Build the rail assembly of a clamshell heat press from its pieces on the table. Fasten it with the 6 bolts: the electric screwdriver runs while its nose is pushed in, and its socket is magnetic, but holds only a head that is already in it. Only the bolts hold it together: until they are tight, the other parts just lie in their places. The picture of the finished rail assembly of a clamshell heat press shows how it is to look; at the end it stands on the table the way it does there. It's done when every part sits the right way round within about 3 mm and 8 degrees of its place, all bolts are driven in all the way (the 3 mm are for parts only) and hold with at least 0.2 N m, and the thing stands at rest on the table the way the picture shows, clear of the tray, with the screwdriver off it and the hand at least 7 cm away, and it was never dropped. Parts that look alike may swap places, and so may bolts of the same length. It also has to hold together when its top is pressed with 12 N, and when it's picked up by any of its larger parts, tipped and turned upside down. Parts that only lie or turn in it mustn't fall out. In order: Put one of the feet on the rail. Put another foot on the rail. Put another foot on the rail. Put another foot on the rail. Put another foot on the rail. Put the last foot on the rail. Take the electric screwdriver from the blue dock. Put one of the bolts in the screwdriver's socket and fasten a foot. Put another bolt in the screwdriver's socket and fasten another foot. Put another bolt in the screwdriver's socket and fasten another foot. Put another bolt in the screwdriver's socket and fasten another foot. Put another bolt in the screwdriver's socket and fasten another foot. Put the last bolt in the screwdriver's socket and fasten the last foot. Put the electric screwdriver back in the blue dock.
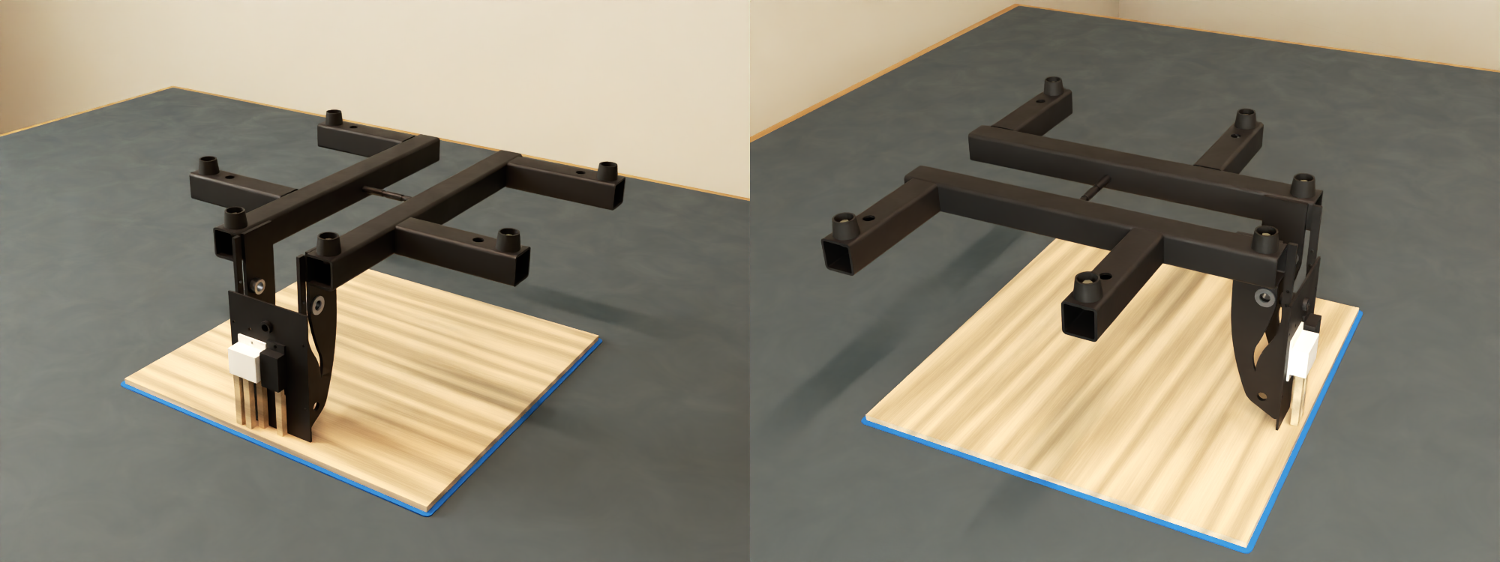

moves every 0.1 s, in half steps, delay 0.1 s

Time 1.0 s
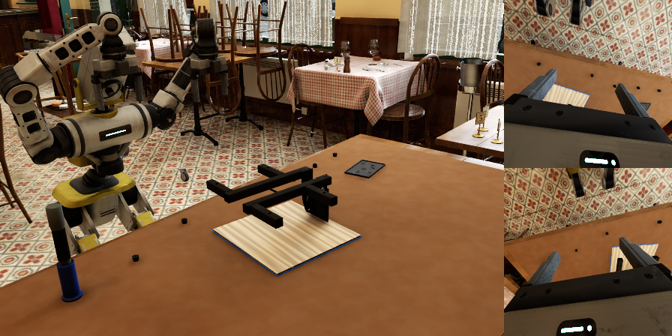C522 R405582584500600500571500570110e345561563 L462594645500600500571500571110e453562712

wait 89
R500494500 L500494500
R500480500e500480500 L500482500e500480500
R500468500e500464498 L500468500e500464502
R500458500e498454498 L500458500e502454502
R500450500e500448500 L500450500e502450500
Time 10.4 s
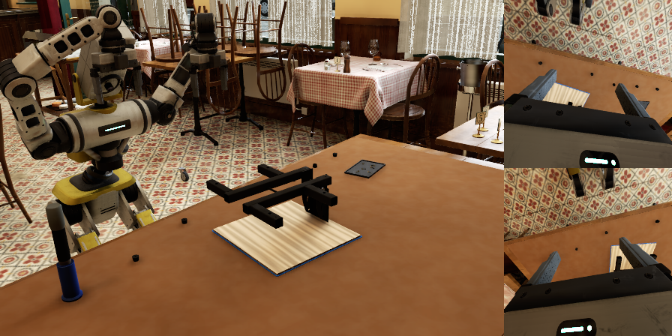C522 R405575584500600500571500570110e345554564 L462587645500600500571500571110e453555712

R500442500e500440498 L500440500e502440500
R500436500e500432496 L500436500e502432502
R500434500e499426492 L500434500e504424504
R500434502e501422486 L500434500e509420507
R500436500e502422478 L500438500e515418509
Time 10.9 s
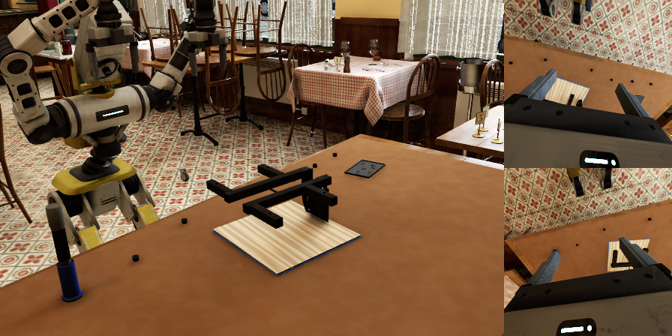C522 R405558584501600500571499570110e344539567 L462569645500600500571500571110e451540711

R500442500e504424470 L500444500e519418511
R500450500e507430463 L500452500e521422514
R502460500e509440459 L500462500e523430514
R502472500e509452459 L500476500e523442516
R500486500e507466463 L500490500e521458514
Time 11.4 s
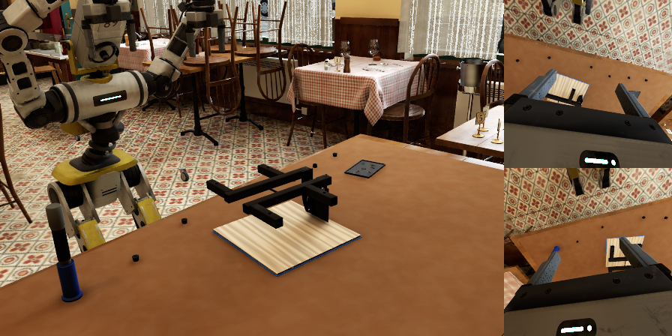C522 R405545584501600500571499570110e344526567 L462557645500600500571500571110e451528711

R500496500e504480472 Le517474511
hold
hold
L500498500
hold
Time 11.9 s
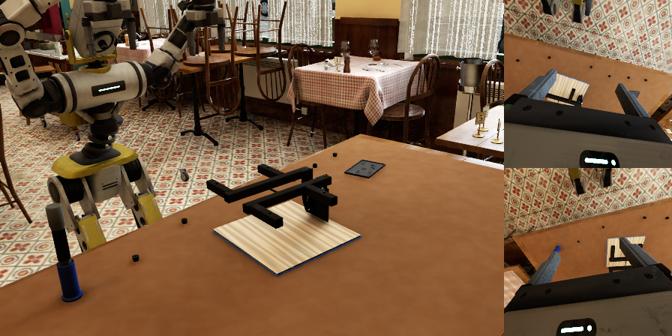C522 R405545584500600500571500570110e345524563 L462557645500600500571500571110e453525713

hold
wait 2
L502500504500498500500
L509500511500492498500
L516500521500484496500
L521500532500476496500e490506527
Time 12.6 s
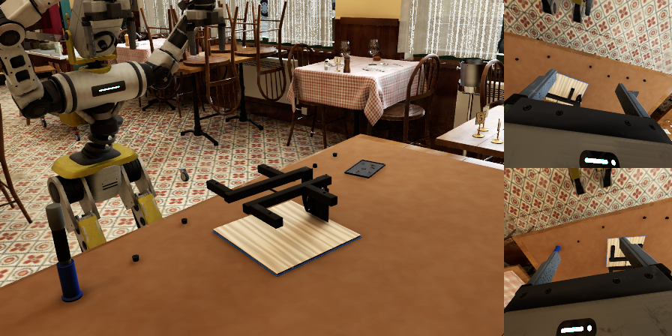C522 R405545584500600500571500570110e345524563 L463557646501600500568499574110e453526715

L525502542498470496500
L530504552498464496500e487516543
L533508562498458496500
L533512568498454496500e486526553
L532518570496452498500
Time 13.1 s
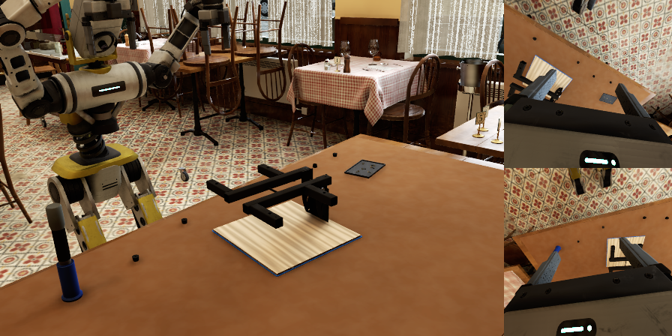C522 R405545584500600500571500570110e345524563 L472559662505600499535499594110e450531727

L530526572496448500500e486538555
L528534572496448500500
L523540568496448502500e492550551
L519548561496450504500
L514552551496452506500
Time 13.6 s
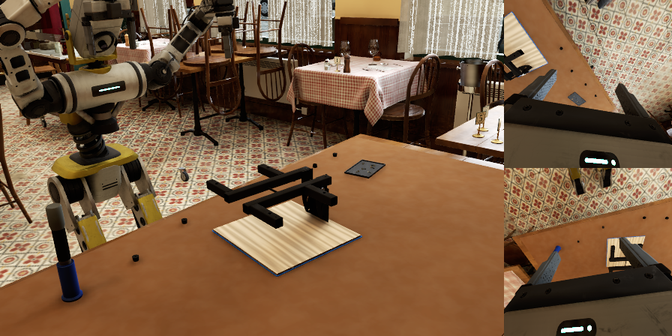C522 R405545584500600500571500570110e345524563 L479567680505600497491504599110e448545742

L511556541499454508500
L508558529501458508500e510558521
L505556518500464506500e515562515
L505554508500468506500e519558509
L502550500502472506500e522552502
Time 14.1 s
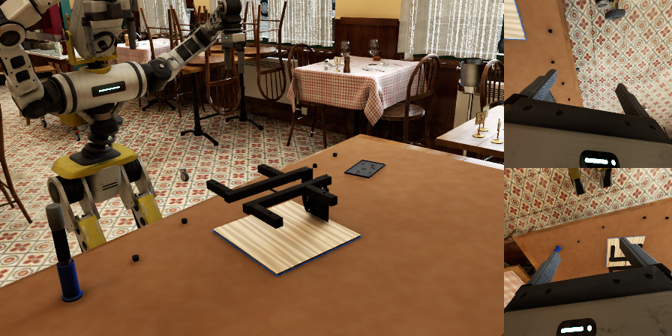C522 R405545584500600500571500570110e345524564 L481583688499600495452504588110e451562748

L499546492502476504500e524546496
L499540488504478502500e523540492
L499532486504482500500e523534488
L499526484504486500500e523530488
L499520484504488498500e519522488
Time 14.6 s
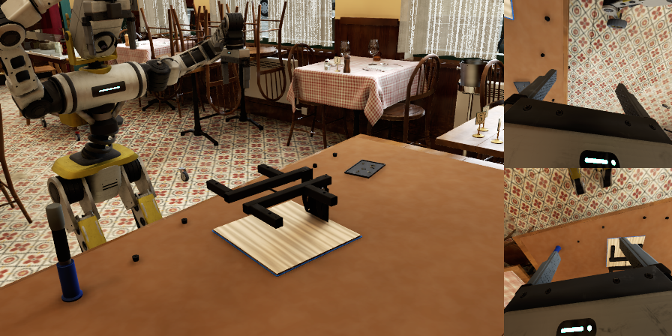C522 R405545584500600500571500570110e345524563 L481594686498600498435500576110e457572746

L499516486504492498500
L499512488502494498500e513514491
L499508492
L500504496500498500500
hold
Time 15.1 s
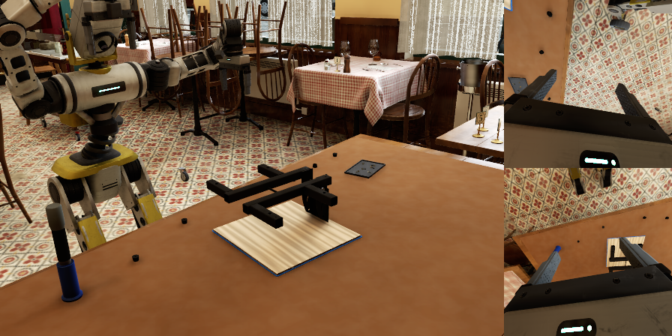C522 R405545584500600500571500570110e345524564 L481598682500600500430500571110e460575743

hold
L500500500
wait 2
B500500503
R504500502500498500500 L498500506500498500500 B500500509
R510500505500496500500 L495500516500496500500 B500500518
R515500511500494500500 L494500527500494500500 B500500527
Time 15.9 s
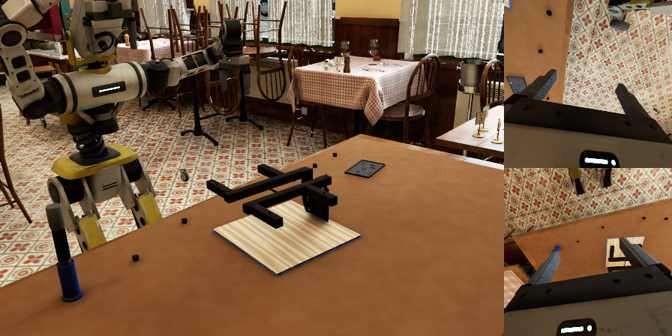C522 R407545585500600500569500572110e349524563 L480598685499600500428499569110e456574748

R517500513500492500500 L494500531500492498500e468492523 B500500535
R517500513500494500500 L492500529500492500500 B500500542
R517500513500494500500 L490500527500494500500 B500500550
R515500513500492500500 L488500527500494500500 B500500556
R513500515500494500500 L488500525500494500500 B500500562
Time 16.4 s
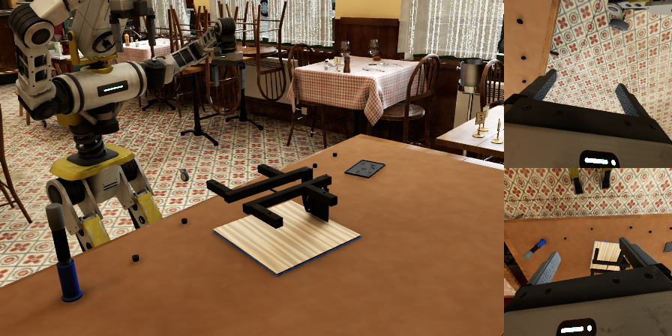C522 R422545597500600500551500586110e370524566 L471598711500600500414500551110e429572767

R511500513500494500500 L490500521500494500500 B500500567
R509500511 L489500519500494500500 B500500572
R507500511500496500500 L489500515500496500500 B500500575
R505500510500496500500 L489498511500496500500e486504503 B500500578
R505500508 L491498509 B500500579
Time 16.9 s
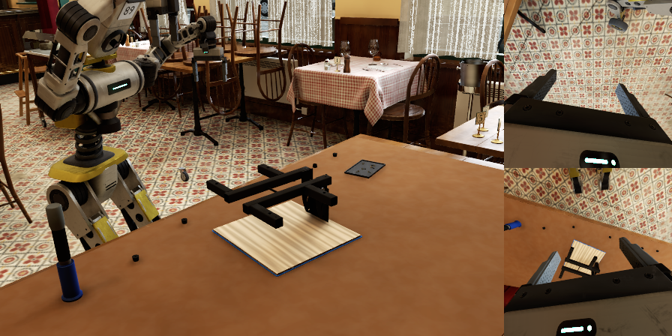C522 R438545620500600500521500598110e397524574 L448598743500600500402500521110e389571781

R502502506500498498500 L494500506 B500500580
R502502504 L496502504 B500500580
L498500502500498500500 B500500579
R500500498 L500500500 B500500577
L504498498500500500500 B500500575
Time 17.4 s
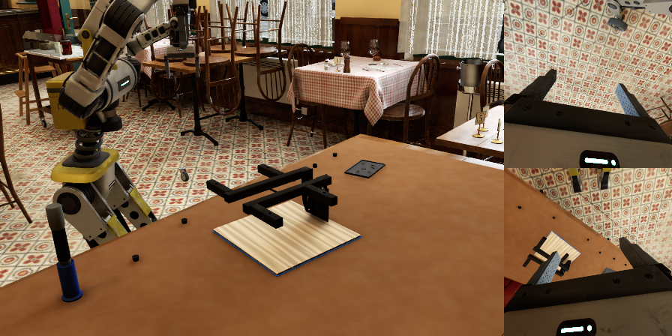C522 R447545646500600500489500599110e421523589 L417598766500600500401500489110e349571783

R500500494500502500500 L508498495500502502500 B500500571
R499500490 L512500495500504502500 B500500566
R499500488500504500500 L516502495500504500500 B500500560
R499498486500506500500 L518500495500504500500 B500500554
R501498484500506500500 L520500494500506500500 B500500548
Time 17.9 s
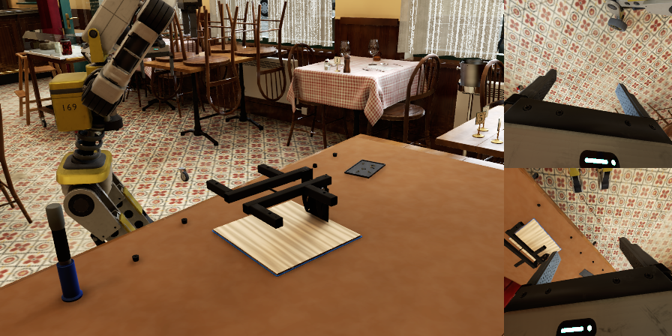C522 R447545667500600500465500594110e436524604 L389598776500600499406500465110e323571779

R503500484500504500500 L522500494502506500500 B500500541
R503502482500506500500e495500482 L526500494502506500500 B500500533
R502500480500508500500 L528500494500506500500 B500500525
R502498480500506502500 L530500494498506500500 B500500516
R504500478500506502500 L532500493500508500500 B500500507
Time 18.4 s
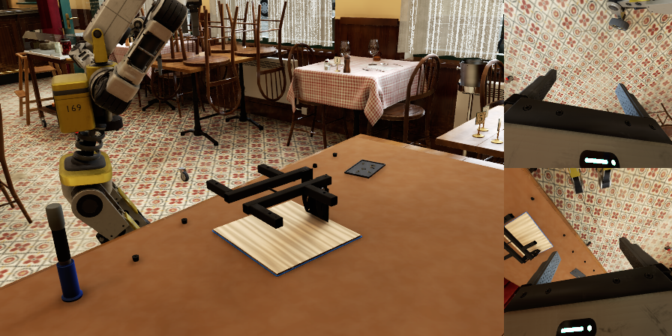C522 R446545672500600500460500592110e442524608 L382598778500600500409500459110e317573779

R504502478500508500500 L532500493500508500500 B506500502
R503500482500506500500 L526498496500506500500 B520500500
R505500492500504500500 L518502499 B535500500
R510504499 L512504501500502502500 B546500500
R504502500 L506502500 B550500500
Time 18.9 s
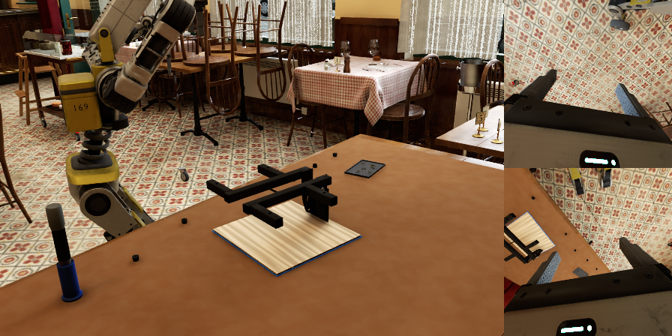C522 R459545673500600500464500593110e455524609 L400598781500600500407500464110e336575787

B547500500
B536500500
B519500500
B505500498
R493498492 L500498498 B500500493
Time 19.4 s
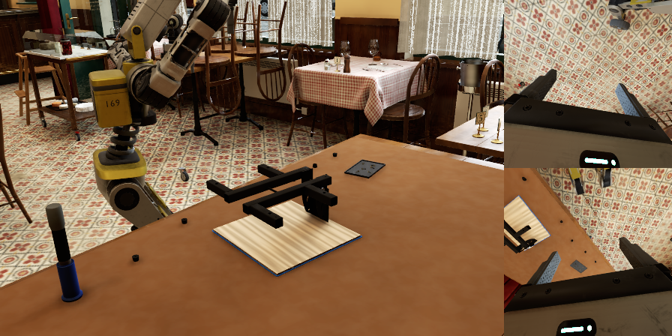C522 R475545678500600500464500593110e470524615 L416598787499600500407499464110e352576793

R499500488500504500500 L512498497500504498500e510496505 B502500484
R507502485500506500500e495496482 L526500494500506500500 B506500475
R504502480500506500500 L531498491500506500500e529498510 B509500467
R500498478500508500500e493502483 L524488498499502492500e504482500 B511500460
R500498480500508500500 L517474507501498482500 B513499452
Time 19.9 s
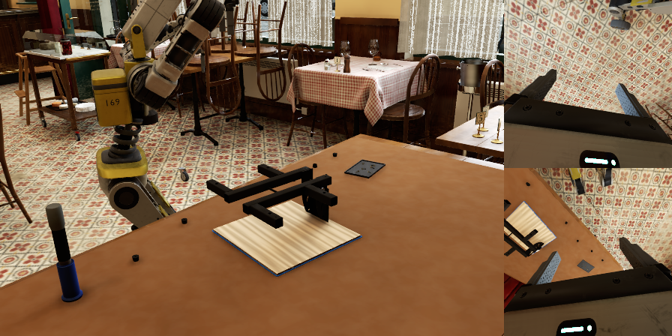C522 R478545666500600500479500598110e466523603 L436598783501600499403501477110e372575799

R498500480500506500500 L525346512514496429500e352308385 B515499445
R498498480500506500500 L517442511502494472500e443424470 B516499440
R494500480500506500500 L512474505501494488500e483474489 B517499435
R499502490500506500500e489496487 L515484509497498490500e485482491 B518499429
R497502488 L509478507499498488500e477478488 B520499426
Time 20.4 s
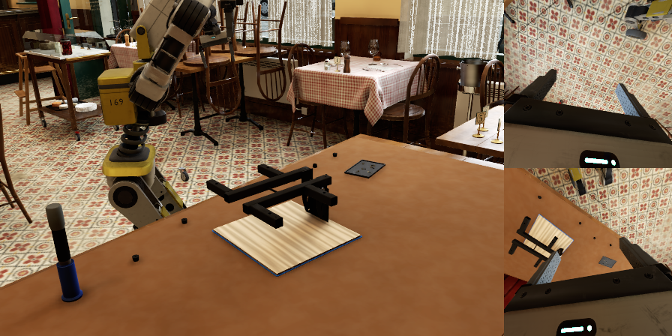C522 R482545645500600500506500600110e454524585 L470588775519598497402519494110e401561798

R493498487500504500500 L504480502499498490500e481482491 B520499423
R497500492 L504484504499498492500 B520498421
R498500494500502500500 L502488504500498494500e488488495 B521498420
L502490500500498496500 B521498419
L502494500 B521499420
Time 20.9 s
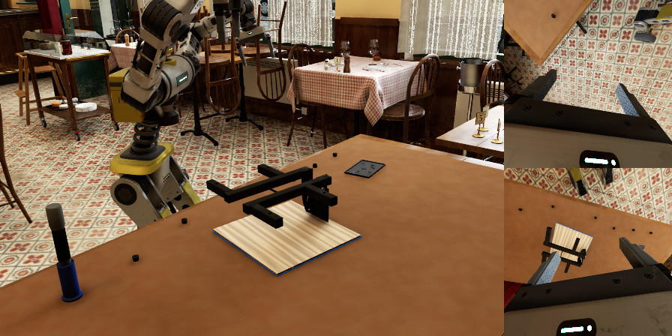C522 R480545619501600500538500592110e435525571 L511583749525596489406527522110e447558790

B520499422
R502500504 L498504500 B520499424
L496508498500502502500 B519498427
R504500502500498500500 L496512498502502504500e510510501 B518498431
R506500506500496500500 L494516498504502506500e518516499 B516499436
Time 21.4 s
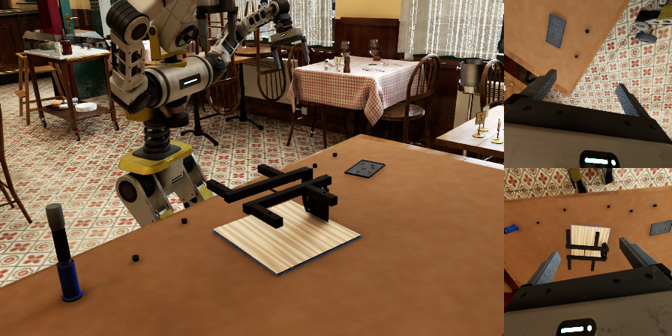C522 R473545597500600500563500577110e416524564 L540584712519597483416525548110e491559771

R509500507500496500500 L492518501505502508500e520520496 B515500442
R511500509500496500500 L492522501507502508500e522524496 B513500448
R513498509500494500500 L492524501509502507500e524524494 B512499455
R513500507500494500500 L488526501511504507500e527528490 B510499462
R515500507500494500500 L486532503515504509500e533540485 B508500470
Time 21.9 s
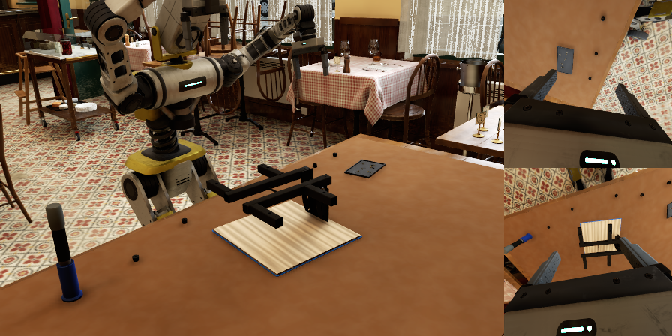C522 R467545584500600500575500566110e406524564 L551590681508599487429515569110e521565749

R519500511500494500500 L481554508524506518500e559574463 B505500478
R521500512500494500500 L483546513523506514500 B503500487
R521500510500492500500 L491516519510500503500e496502504 B501500495
R515500509500492500500e524504500 L494500529502494500500e472484526
R511498509 L494498527498494500500e478496522
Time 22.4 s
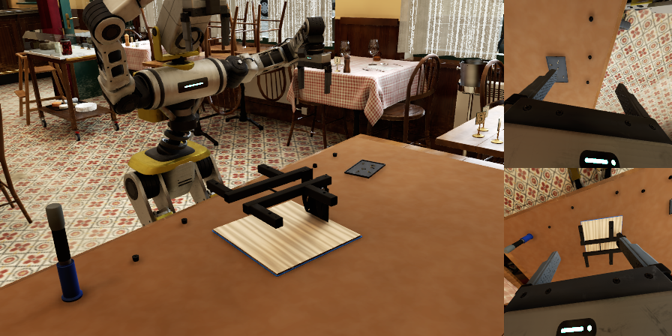C522 R469545584500600500574500567110e409524565 L550598678500600501433500574110e530573742

R508500505500498500500 L497500512
R504502500500498500500 Le502508500
L500500502
R500500500
hold
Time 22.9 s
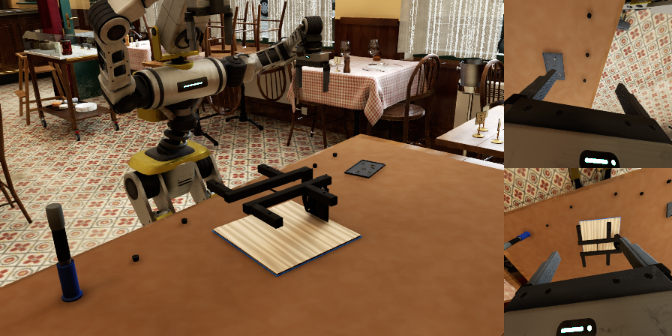C522 R471545585500600500573500569110e410524565 L549598681500600500432500573110e529574743

L500500500500498500500e506508496
hold
L500500500500500500500
hold
hold
hold
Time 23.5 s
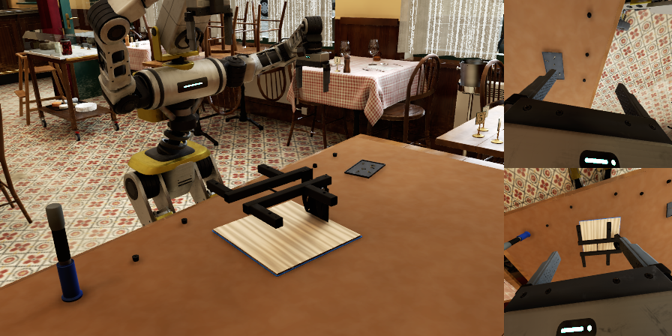C522 R471545585500600500573500569110e410524565 L549598681500600500431500573110e530575743

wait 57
R500502500502502500460 L500502500500500500460
R502518502508510493460e475500494 L507512508500500500460
R506536504517522485460e455506484 L513528515500500500460
R506550506526532478460 L518544523500500500460
R508560505534538477462 L524558528
R511564507538540477500 L531566534
